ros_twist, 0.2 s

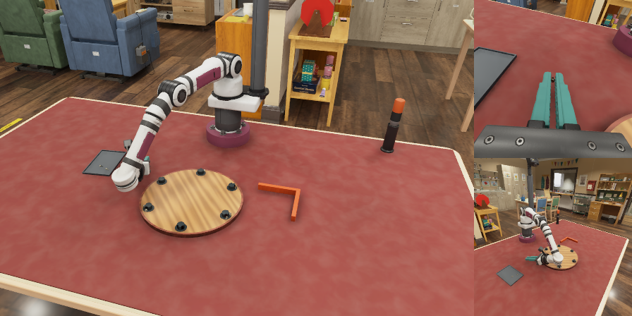R 288 -208 35, -90 -27 -35, -30 96 2, 6. Camera 1225 368 724, -81 -22 -54, -27 96 1

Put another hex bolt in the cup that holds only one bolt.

twist: {linear: {x: 0.024, y: 0.021, z: 0.076}, angular: {x: 0.37, y: -0.17, z: 0.36}}
gripper: {position: 0.000}
